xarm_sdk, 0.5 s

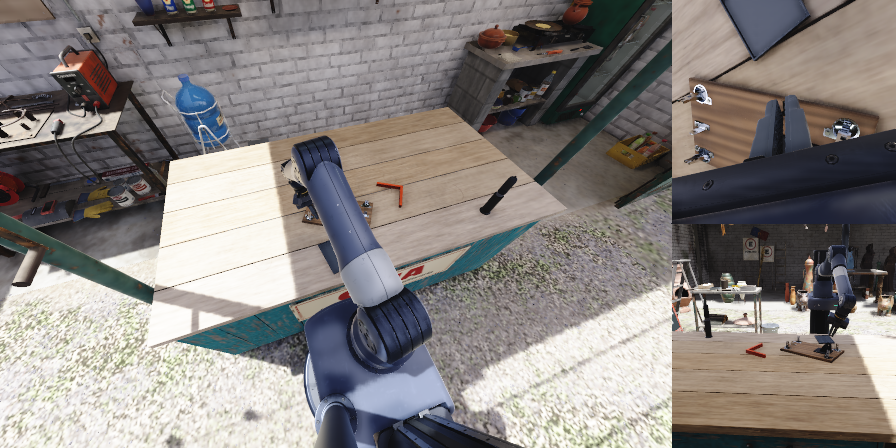R 569 27 850, -37 -27 -89, 9 94 -33, 6. Base. Camera 10 132 1604, 54 -18 -82, -31 -95 0
arm.set_servo_cartesian([569.1, 26.6, 849.5, -159.8, -19.0, 168.0])
arm.set_gripper_position(48)
base.move(0.0, 0.0, 0.0)

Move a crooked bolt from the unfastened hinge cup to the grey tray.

arm.set_servo_cartesian([536.4, 28.1, 843.2, -162.2, -27.9, 187.9])
arm.set_gripper_position(44)
base.move(0.1, -0.1, 0.0)
